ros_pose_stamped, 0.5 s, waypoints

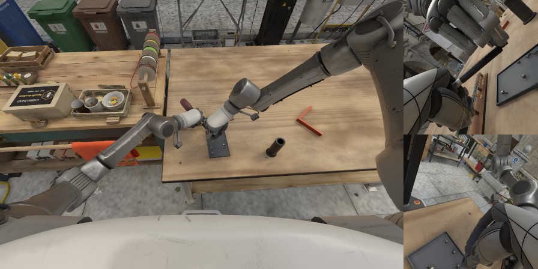R 487 -57 74, -3 5 -100, -47 88 5, 0, tips 19 46 123, 20 57 124, 7 48 68, -11 47 60. L 591 10 37, 44 -21 -88, -42 82 -40, 0, tips 23 -68 113, 22 -45 68, 6 -43 69, -10 -41 63. Base. Head 0 58. Camera 125 0 683, 53 0 -85, 0 -100 0
right_pose: {position: {x: 0.4866, y: -0.0570, z: 0.0742}, orientation: {x: 0.240, y: -0.970, z: -0.026, w: 0.008}}
right_gripper: {position: 0.0000}
right_thumb: {thumb_x: 0.0189, thumb_y: 0.0462, thumb_z: 0.1227}
right_index: {index_x: 0.0199, index_y: 0.0568, index_z: 0.1238}
right_middle: {middle_x: 0.0071, middle_y: 0.0482, middle_z: 0.0679}
right_ring: {ring_x: -0.0108, ring_y: 0.0468, ring_z: 0.0603}
left_pose: {position: {x: 0.5914, y: 0.0101, z: 0.0371}, orientation: {x: -0.256, y: 0.934, z: -0.162, w: 0.189}}
left_gripper: {position: 0.0000}
left_thumb: {thumb_x: 0.0234, thumb_y: -0.0682, thumb_z: 0.1126}
left_index: {index_x: 0.0225, index_y: -0.0450, index_z: 0.0682}
left_middle: {middle_x: 0.0059, middle_y: -0.0434, middle_z: 0.0688}
left_ring: {ring_x: -0.0101, ring_y: -0.0407, ring_z: 0.0630}
base: {forward: 0.0000, left: 0.0000, turn_left: 0.000}
head: {pan: 0.000, tilt: 1.013}

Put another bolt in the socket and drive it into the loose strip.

right_pose: {position: {x: 0.4883, y: -0.0562, z: 0.0734}, orientation: {x: 0.347, y: -0.937, z: -0.011, w: -0.026}}
right_thumb: {thumb_x: 0.0198, thumb_y: 0.0525, thumb_z: 0.1200}
right_index: {index_x: 0.0207, index_y: 0.0514, index_z: 0.1212}
right_middle: {middle_x: 0.0070, middle_y: 0.0475, middle_z: 0.0683}
right_ring: {ring_x: -0.0107, ring_y: 0.0461, ring_z: 0.0604}
left_pose: {position: {x: 0.5913, y: 0.0103, z: 0.0379}, orientation: {x: -0.256, y: 0.934, z: -0.160, w: 0.191}}
left_thumb: {thumb_x: 0.0244, thumb_y: -0.0709, thumb_z: 0.1108}
left_index: {index_x: 0.0224, index_y: -0.0441, index_z: 0.0675}
left_middle: {middle_x: 0.0059, middle_y: -0.0467, middle_z: 0.0663}
left_ring: {ring_x: -0.0111, ring_y: -0.0417, ring_z: 0.0620}
base: {forward: 0.0000, left: -0.0001, turn_left: 0.000}
